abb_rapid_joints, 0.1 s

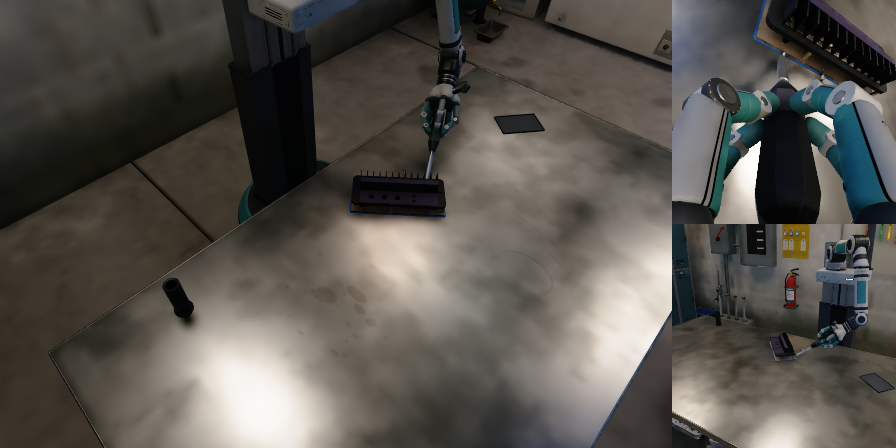R joints -36 71 93 -72 61 -91, 558 106 98, 38 -75 -54, -92 -30 -24, 26, tips 0 -20 145, 20 -6 145, 12 18 146, -13 18 146, -21 -6 145. Torso joints 832. Base. Camera 1103 -917 973, -45 47 -76, 73 69 -1
MoveAbsJ [-36.2,71.5,92.8,-71.8,60.7,-90.9], vmax, fine, tool0;
g_MoveTo 26.2;
Set_thumb [0.0,-19.6,145.0];
Set_index [19.6,-5.7,145.4];
Set_middle [12.4,17.6,145.9];
Set_ring [-12.9,18.0,145.5];
Set_little [-21.1,-6.0,145.2];
Set_torso [832.2];
Set_base [0.0,0.0,0.0];

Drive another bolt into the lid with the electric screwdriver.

MoveAbsJ [-36.2,71.7,92.5,-71.8,60.7,-90.9], vmax, fine, tool0;
g_MoveTo 11.3;
Set_thumb [-3.0,3.3,130.1];
Set_index [-12.0,1.8,122.9];
Set_middle [-18.6,-10.4,112.9];
Set_ring [14.0,-16.1,107.5];
Set_little [15.9,12.8,112.2];
